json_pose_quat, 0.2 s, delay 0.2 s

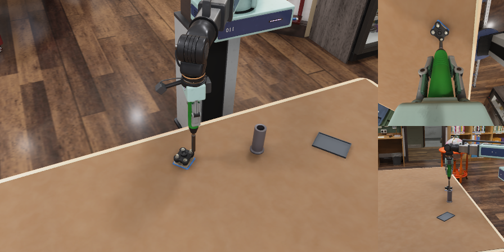R 503 -372 180, -1 2 -100, -98 18 1, 33. Base. Camera 1270 -720 879, -69 30 -66, 40 92 0
{"arm": {"position": [0.503, -0.372, 0.180], "rotation": [0.005, -0.641, 0.768, 0.011], "gripper": 0.033}, "base": [0.000, 0.000, 0.000]}

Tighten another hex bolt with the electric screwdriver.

{"arm": {"position": [0.503, -0.373, 0.181], "gripper": 0.023}}
